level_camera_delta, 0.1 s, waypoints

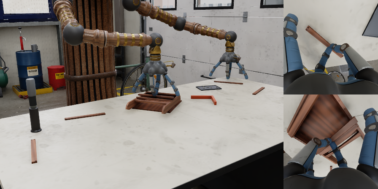R 67 425 1573, 0 100 -1, -39 -1 -92, 0, tips 0 -9 179, 126 0 171, 0 9 179, -127 0 172. L 617 454 2100, 0 100 0, -44 0 -90, 0, tips 0 9 179, 126 0 172, 0 -6 179, -126 0 171. Base. Camera 1266, 0 27 96, 100 2 0

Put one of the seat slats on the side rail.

R498507499500500500500t500504498i500500500m500493497r500500500 L500501500500501500501t500495498i501500500m500506496r500500500
